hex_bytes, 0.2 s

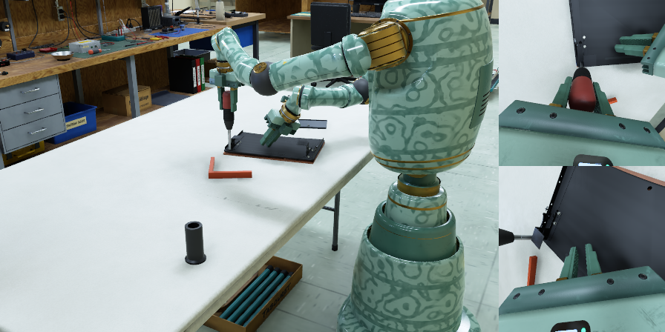R 47 612 1681, -55 80 21, 78 42 46, 15. L -78 483 1671, 0 100 -1, 81 -1 -59, 36. Base. Camera 648, -1 38 92, 100 2 0

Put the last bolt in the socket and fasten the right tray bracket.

8037FE7F9800800800DBC80B7FA756800800800C25800800800
